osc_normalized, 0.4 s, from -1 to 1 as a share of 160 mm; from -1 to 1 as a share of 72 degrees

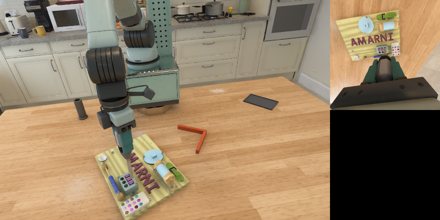R 514 -110 206, 0 -1 -100, 89 46 0, 34. Camera 945 -31 575, -84 8 -54, 13 99 -7

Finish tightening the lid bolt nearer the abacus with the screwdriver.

[-0.132, -0.263, 0.024, 0.000, 0.000, -0.027, 0.99]
